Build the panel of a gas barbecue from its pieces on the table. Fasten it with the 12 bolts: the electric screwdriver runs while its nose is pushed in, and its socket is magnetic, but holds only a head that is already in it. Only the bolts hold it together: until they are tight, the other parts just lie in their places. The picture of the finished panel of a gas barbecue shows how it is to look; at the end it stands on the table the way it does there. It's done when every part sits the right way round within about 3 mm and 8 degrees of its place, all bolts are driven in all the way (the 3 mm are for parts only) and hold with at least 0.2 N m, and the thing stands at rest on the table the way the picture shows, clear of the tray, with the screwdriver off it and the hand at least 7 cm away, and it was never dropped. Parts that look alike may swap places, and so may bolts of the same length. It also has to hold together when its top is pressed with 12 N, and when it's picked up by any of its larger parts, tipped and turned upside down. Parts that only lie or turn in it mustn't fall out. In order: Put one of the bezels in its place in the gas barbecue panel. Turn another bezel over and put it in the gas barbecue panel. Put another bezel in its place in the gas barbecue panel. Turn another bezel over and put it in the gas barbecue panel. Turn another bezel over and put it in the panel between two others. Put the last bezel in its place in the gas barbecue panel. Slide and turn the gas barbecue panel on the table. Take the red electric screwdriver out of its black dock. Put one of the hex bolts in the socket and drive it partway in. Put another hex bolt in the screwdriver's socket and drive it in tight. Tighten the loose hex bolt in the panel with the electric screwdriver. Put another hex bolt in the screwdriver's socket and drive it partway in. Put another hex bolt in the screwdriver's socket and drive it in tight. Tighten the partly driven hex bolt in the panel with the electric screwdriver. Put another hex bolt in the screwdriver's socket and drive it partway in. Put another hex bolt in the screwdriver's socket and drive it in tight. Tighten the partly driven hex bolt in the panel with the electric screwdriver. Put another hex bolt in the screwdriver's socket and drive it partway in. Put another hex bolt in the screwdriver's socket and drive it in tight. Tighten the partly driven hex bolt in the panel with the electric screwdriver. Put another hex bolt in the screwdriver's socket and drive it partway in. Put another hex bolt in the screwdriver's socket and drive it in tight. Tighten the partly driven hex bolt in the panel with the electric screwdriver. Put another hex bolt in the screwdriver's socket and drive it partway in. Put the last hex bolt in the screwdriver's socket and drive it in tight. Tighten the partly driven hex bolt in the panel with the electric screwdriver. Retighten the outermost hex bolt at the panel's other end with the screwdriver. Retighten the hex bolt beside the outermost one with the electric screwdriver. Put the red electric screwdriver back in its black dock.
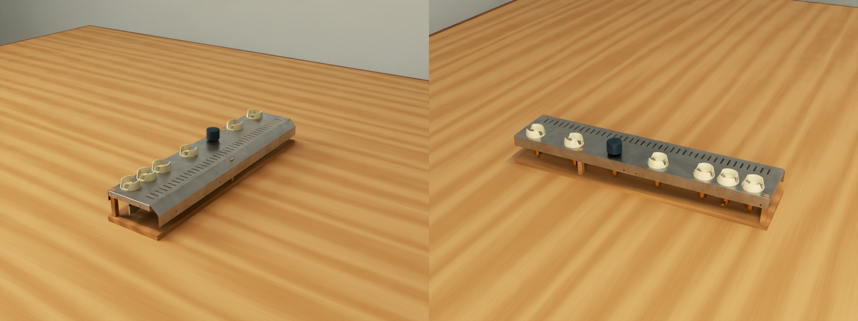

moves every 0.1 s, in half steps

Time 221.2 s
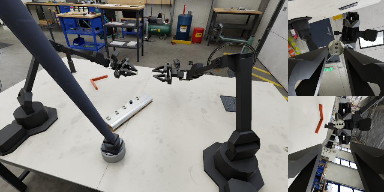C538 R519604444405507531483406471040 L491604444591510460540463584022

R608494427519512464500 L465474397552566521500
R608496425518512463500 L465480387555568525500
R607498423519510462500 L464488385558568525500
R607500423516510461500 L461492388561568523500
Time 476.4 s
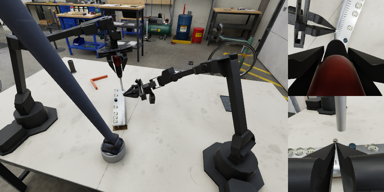C538 R476617406406534489489502599002 L473582405510600499406509468034

hold
hold
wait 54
R494476509 L499478498
R498470514 L497472500501500492500
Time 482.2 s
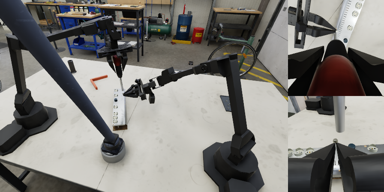C538 R476617406406534490490502599002 L473582405510600499406509468034

R497464517
R497460517505500504500
R497450517506500505500
R497440512507500507500 L496472498
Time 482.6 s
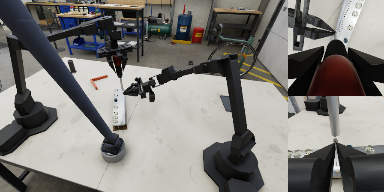C538 R476615408407534490490502599002 L473582405510600499406509468034

R497438510509500509500
R497438507 L496472498503502493500
L496470498503508493500
L495470496503516493500
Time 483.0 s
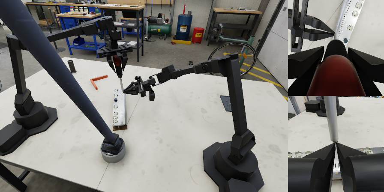C538 R476613408406534489490502599002 L473583405510600499405509469034

L495470496504522492500
R496446505 L499470496503520490500
L499470496500504490500
R495444506 L500472497500484490500
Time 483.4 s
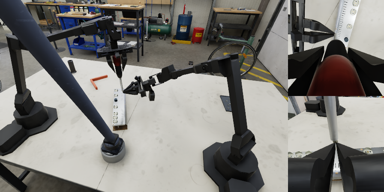C538 R476613408406534489490502599002 L472582405510600498403509479034

R495444506509500509500 L500472500499470491500
L498472501500466493500
R494444505 L494472502501480494500
L493472500502496496500
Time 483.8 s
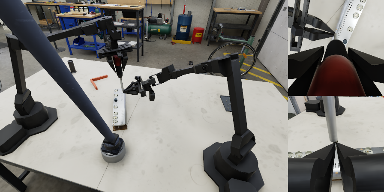C538 R476613408407534489490503599002 L473582405510599499408509463034

L492474499504516495500
R494442505 L495474496503530493500
L499474496504536492500
L500474497503530490500
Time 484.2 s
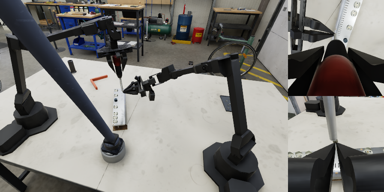C538 R476613408407534489490502599002 L472582404509600498404509475034

R494442502 L502474499503510490500
L501474502503488490500
R492442503 L498474504501470492500
L495474506501466494500
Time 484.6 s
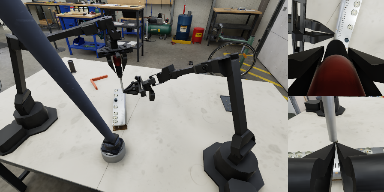C538 R476613408407534489490502599002 L473582405510599499403510477034

R492440503 L492476503502486496500
L491476501502512496500
R492438503510500510500 L493476500504530495500
R492436503 L496478498505538494500
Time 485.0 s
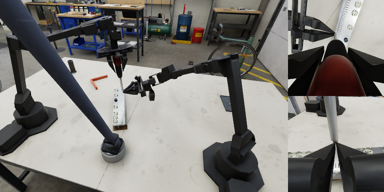C538 R476613408407534489490503599002 L473582405510600499405509471034

R492434506 L499478498504532492500
L499480498503520493500
L499480498501494494500
R492432506511500512500 L497480500496470495500
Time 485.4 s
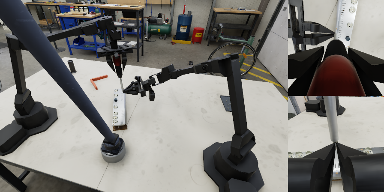C538 R476613408407534489490503599002 L473582405510600499401510487034

L497480500494448495500
L496480498492442496500
L497480500495460496500
L497482500499486496500
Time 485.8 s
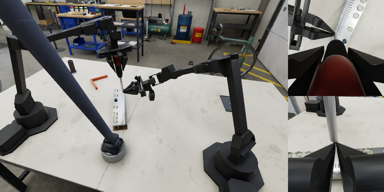C538 R476613408407534489489502599002 L473582405510599499408509461034

hold
R492434506 L497480500501504494500
R494440505510500510500 L497478500
R496446505509500509500 L497474500503502493500
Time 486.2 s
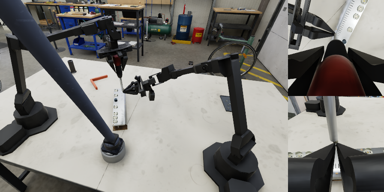C538 R476613408407534489489502599002 L473582405510599498409508459034

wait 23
R495448504
hold
hold
hold
hold
R495456504506500508500
R497476502504500505500
R498492501501500502500
R500498500
R500500500
R499502498
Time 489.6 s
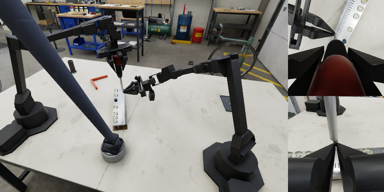C538 R476613408407534489489502599002 L473582405510599499409509459034

R499496496
R501482494504502505500
R500472493505502506500
R500466493
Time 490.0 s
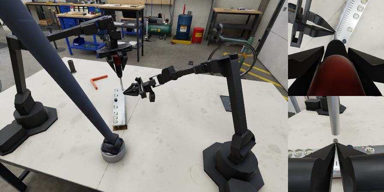C538 R476615407407534489489502599002 L473582405510599499409509459034

R498462494506500505500
hold
hold
hold
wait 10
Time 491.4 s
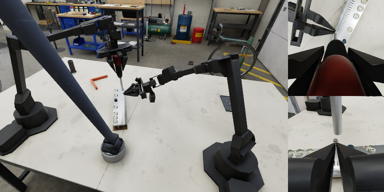C538 R476615407406534489490502599002 L473582405510599499409509459034

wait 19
L497476500503504493500
R494458502 L497474500503508493500
R492454506 L497472500504514492500
R490452507 L496472498504518492500
